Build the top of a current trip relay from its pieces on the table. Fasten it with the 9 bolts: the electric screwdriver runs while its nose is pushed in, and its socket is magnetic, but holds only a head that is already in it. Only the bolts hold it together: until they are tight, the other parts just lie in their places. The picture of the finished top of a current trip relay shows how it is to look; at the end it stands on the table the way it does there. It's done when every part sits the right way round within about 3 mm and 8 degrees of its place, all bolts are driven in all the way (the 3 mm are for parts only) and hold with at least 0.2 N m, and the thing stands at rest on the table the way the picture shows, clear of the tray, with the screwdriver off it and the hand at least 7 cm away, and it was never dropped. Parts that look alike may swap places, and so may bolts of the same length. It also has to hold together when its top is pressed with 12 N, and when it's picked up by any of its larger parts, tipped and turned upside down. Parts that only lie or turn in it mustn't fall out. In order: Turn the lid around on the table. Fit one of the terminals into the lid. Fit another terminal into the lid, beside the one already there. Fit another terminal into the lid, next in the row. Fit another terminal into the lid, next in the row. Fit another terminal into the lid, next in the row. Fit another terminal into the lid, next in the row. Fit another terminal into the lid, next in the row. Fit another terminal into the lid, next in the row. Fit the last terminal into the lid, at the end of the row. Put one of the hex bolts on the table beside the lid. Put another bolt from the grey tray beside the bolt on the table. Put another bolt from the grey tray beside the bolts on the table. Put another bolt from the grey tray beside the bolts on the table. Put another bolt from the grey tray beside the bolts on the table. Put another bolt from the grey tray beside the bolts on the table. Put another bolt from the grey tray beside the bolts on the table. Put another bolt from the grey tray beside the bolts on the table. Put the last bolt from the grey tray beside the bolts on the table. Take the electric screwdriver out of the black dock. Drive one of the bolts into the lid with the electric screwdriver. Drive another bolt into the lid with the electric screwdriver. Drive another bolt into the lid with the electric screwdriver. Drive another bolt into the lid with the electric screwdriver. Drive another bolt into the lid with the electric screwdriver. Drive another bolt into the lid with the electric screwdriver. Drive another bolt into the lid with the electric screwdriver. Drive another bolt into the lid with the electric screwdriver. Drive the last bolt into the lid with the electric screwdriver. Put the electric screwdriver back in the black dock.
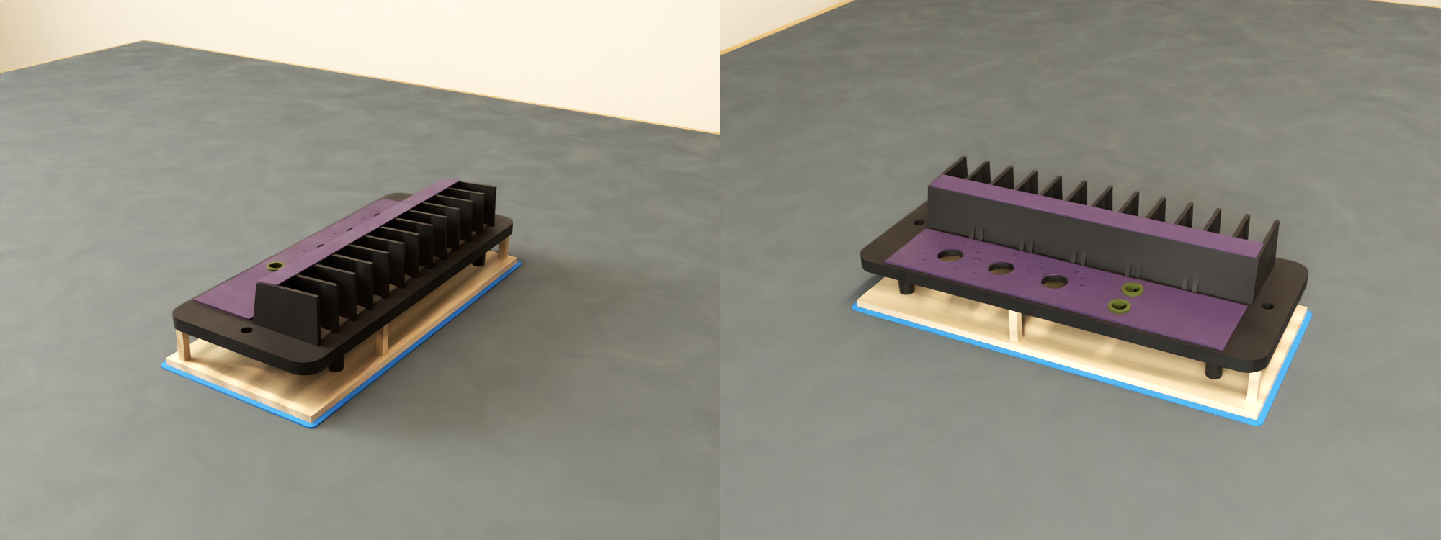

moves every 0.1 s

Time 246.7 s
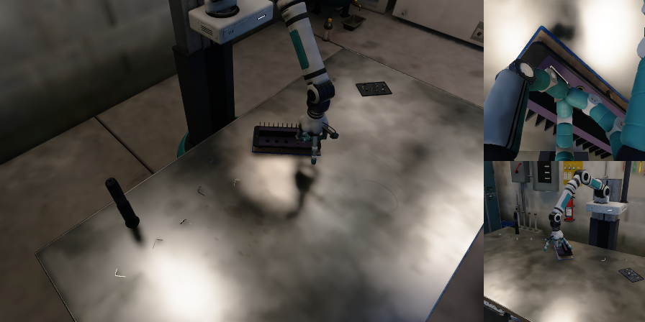C549 R564722467501600509404499528000t500493632i601467638m505506633r495507633l398467638e522590525

Rm500498499r501498498
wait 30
R500500501
R500504501
R501510501499498500500
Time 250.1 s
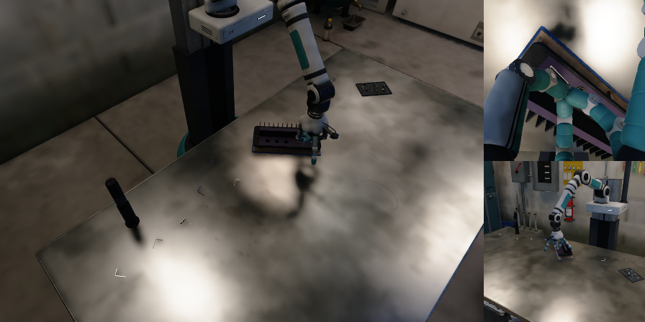C549 R564722467501600509404499528000t500493632i601467638m505506633r495507633l398467638e522591524

R502516501499497500500
R503518500499497500500l500499499
R501516499499498500500
R500511499
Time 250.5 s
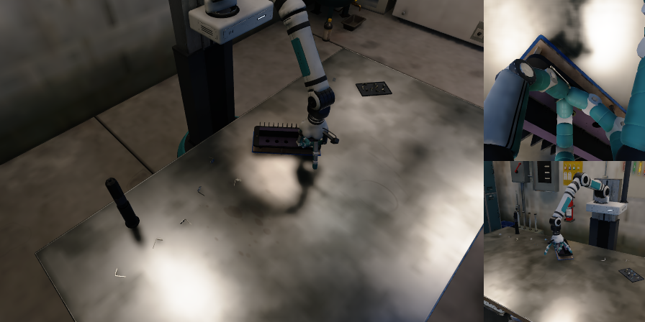C549 R565730467501600508403499524000t500493632i601467638m505506633r495507633l399467638e524596523

R499507500
R499503500
R499501501l500500501
hold
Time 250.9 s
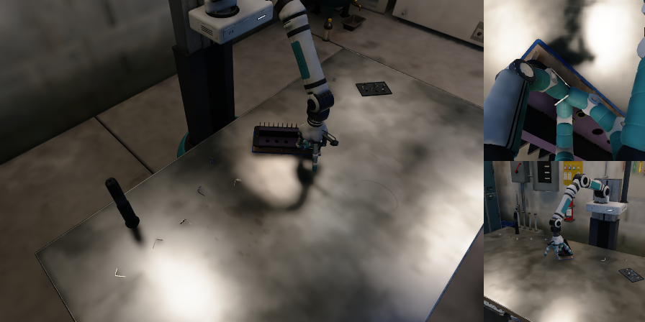C549 R565732467501600508403499524000t500493632i601467638m505506632r495507633l398466637e524598523

hold
Rl500501500
Rl498500498
hold
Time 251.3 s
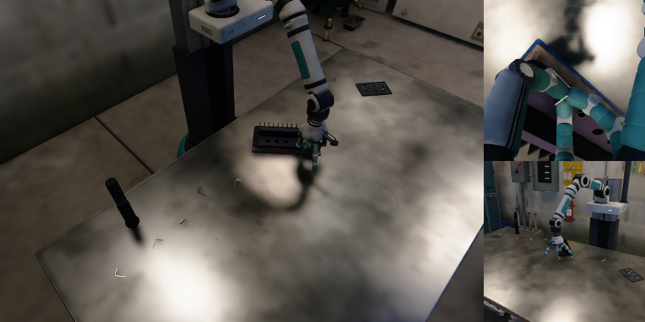C549 R565732467501600508403499524000t500493632i601467638m505506632r495507633l397467638e524598523

Rl500500499
Rl502500501
hold
Rr502498498
Rr501498499
hold
Rr501498498
hold
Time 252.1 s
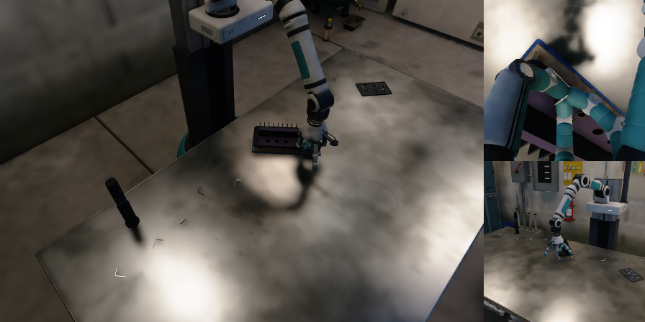C549 R565732467501600508403499524000t500493632i601467638m505505632r495507633l399467638e524598523

hold
hold
hold
Rm500499500
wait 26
R499500502500499500500
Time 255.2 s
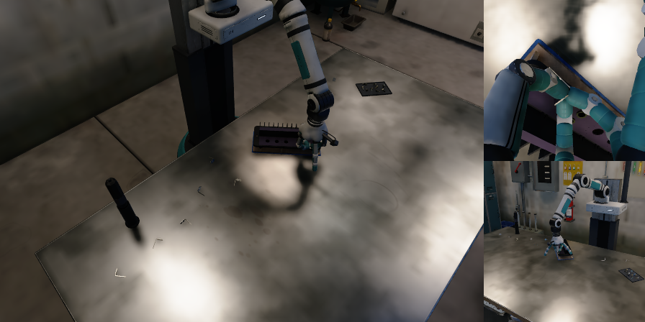C549 R565732467501600508403499524000t500493632i601467638m505505632r495507633l399467638e524598523

R499500503
R499500503
hold
R499500502
hold
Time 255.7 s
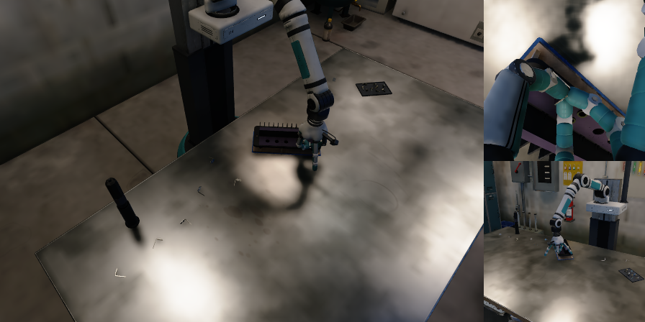C549 R565732467501600508403499523000t500493632i601467638m505505632r495507633l399467638e524597523

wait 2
Rr501499499
Rt500501500m500499500r500499500
Rt500499500m500501500r500501500
Rr499501500
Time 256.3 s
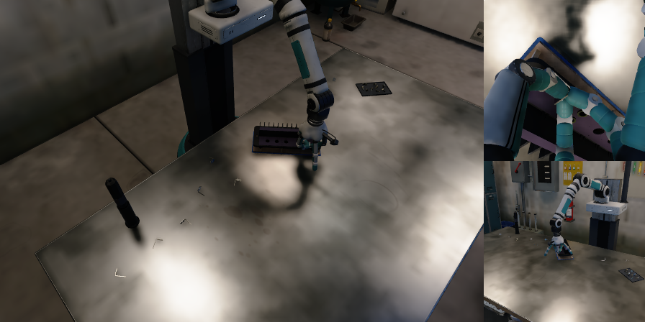C549 R565732468501600508403499523000t500492632i601467638m506506632r496507633l399467638e524597523

Rt500499500m501501500
Rt500499500m501501500r499502500
Rt500496500m502503500r498503500
Rr497504500
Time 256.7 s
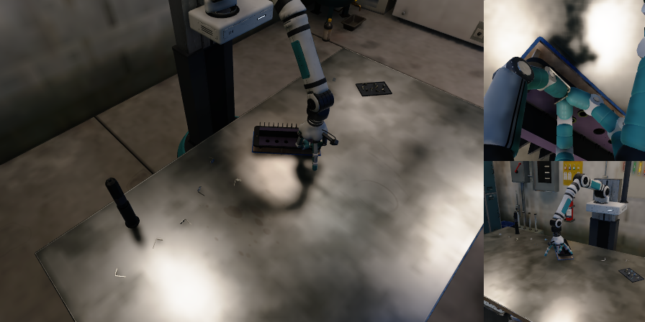C549 R565732468501600508403499523004t500490632i601467638m507507632r494509632l399467638e524597523

Rt500496500
Rt500497500m501502501
Rt500496501i501500500m502503501l499500500
Rt500493501i506498496m504506501r497503501l494498496
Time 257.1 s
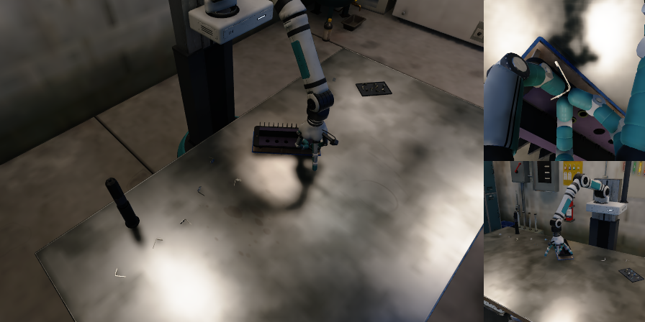C549 R565732468501600508403499523011t500486632i602467638m508509632r492511632l398466638e524597523

Rt500493501i508497494m504507501l492498494
Rt500493501i508497493m503507501l492498493
Rt500495501i506498495m503506501r498502500l494498495
Rt500493501i504499496m504507501r497505500l496499496
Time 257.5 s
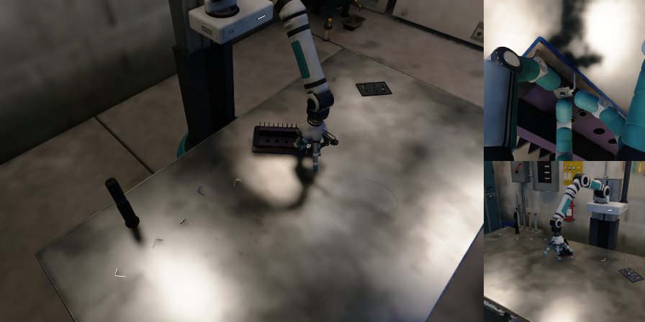C549 R565732468501600508403499523023t500479632i611464631m512516632r489514633l389464631e524597523

Rr497505500
Rt500495501m503505501r498503500
Rt500495501i502499498m503505501r498503500l498499498
Rt500495501i502499498m504505501r498503500l498499498
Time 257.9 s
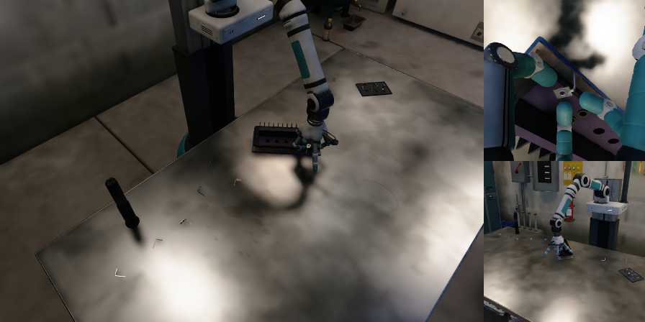C549 R565732468501600508403499523033t500474632i609465633m514521632r487518633l391465633e524597523

Rt500495501m503504500
R499498501t500497501i504499496l496499496
R499497501t500499501i504499496l496499496
R500492500t500505498i503499497m498497498r501498498l497499497
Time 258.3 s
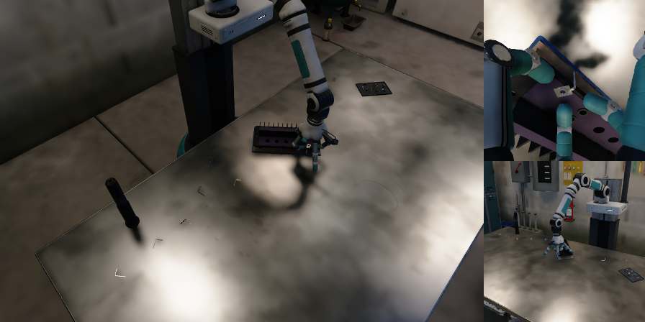C549 R565731468501600508403499523040t500470633i609465632m517524633r485520633l390465632e524597523

R500486499t500511495i500500499m495492496r504494496l500499500
R499481499t500515491i497501502m492488493r507490492l503501503
R499481500500496500500t500510494i495501504m494491495r506492495l505502504
R499486501500478498500t500495504i503499497m502502503r497505503l496499496
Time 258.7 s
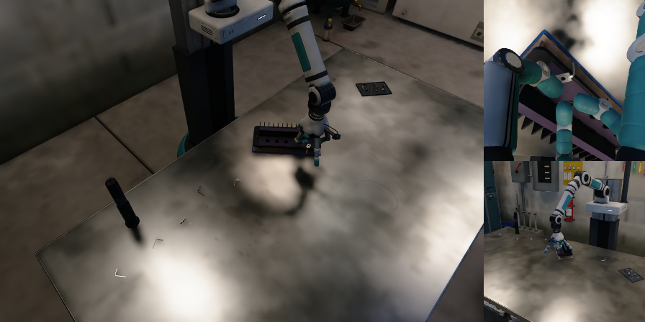C549 R565724467500600508401499517016t500485625i603467638m510514627r491512626l394466635e523592524

R499492502500458497500i506498495r494508506
R498496501500449496500t500491506
R499499500500448495500
R499500500500448495500
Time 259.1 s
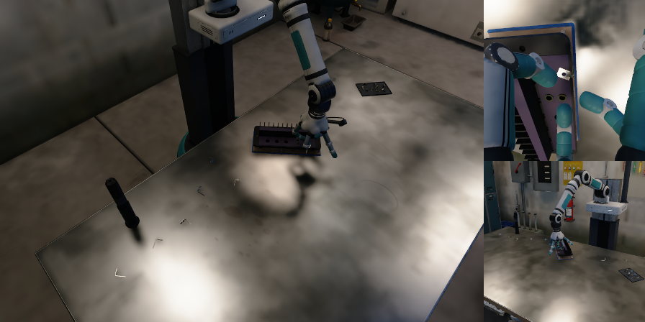C549 R565723468501600508415505447034t500475632i608465633m515520632r485520632l388464629e522591525

R499500500500447496500i504499496
R499499501500447496500
R500499501500447495500
R500498501500448494500i502499498
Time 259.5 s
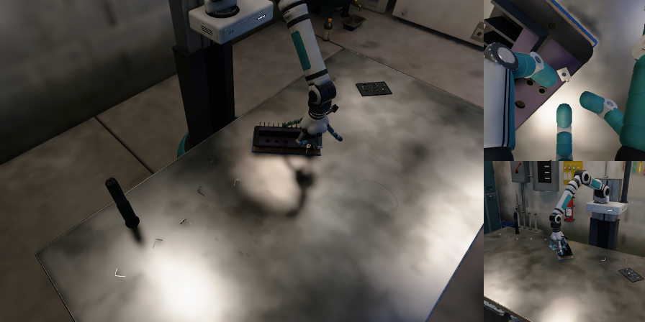C549 R565723468501600509478509403035t500474632i608465633m515520632r485520633l388463629e523591525

R499498501500448495500
R499498500499447495500
R499499500499447495500i504499496
R499499500500448495500
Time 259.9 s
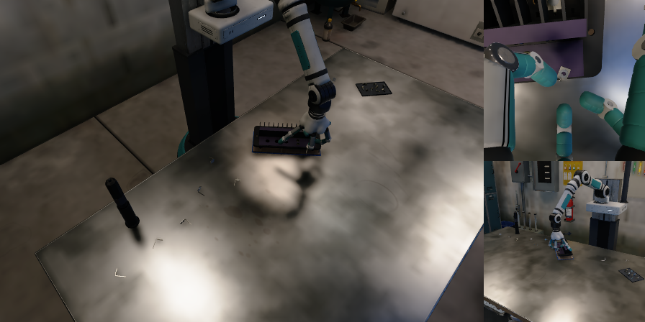C549 R565723468501600510553507415035t500474632i608465633m515520632r485520633l388463629e522591525

R499499501500448495500
R499499501500448494500
R499499501500447494500
R499499500499447494500
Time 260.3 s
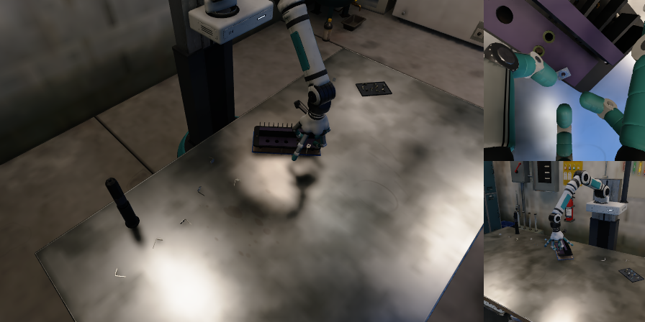C549 R565723468502599511597501477035t500474632i608465634m515520632r485520633l388463629e522592524

R499498500499448494500
R499498500499448494500
R499498500499448494500
R499499500499448494500
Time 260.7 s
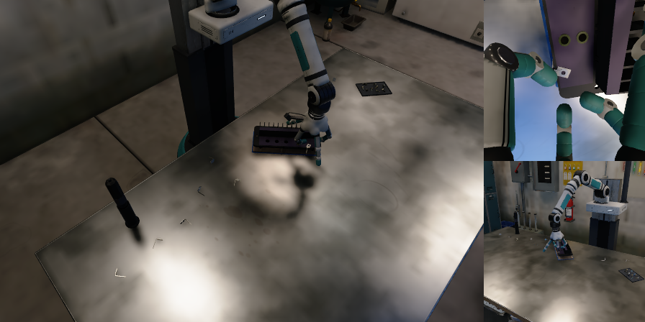C549 R565722468502599511590493542035t500474632i608465634m515520632r485520633l388463629e522592524

R499498500500448494500
R500499500500454495500
R500499500499462495500
R499500501499466495500
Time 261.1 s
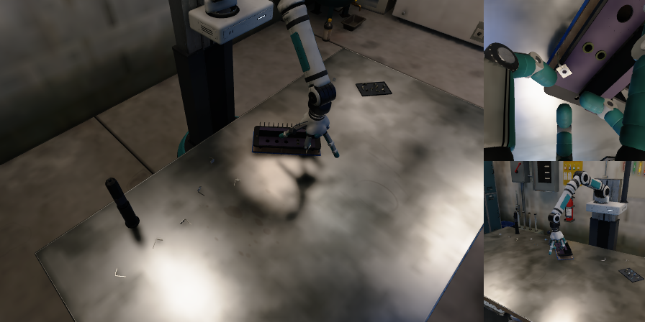C549 R565722468502599512538488592035t500474632i608465634m515520632r485520633l388463629e522592524

R499500501499469496500
R502502500500480498500
R505504499500492499500
R505506499
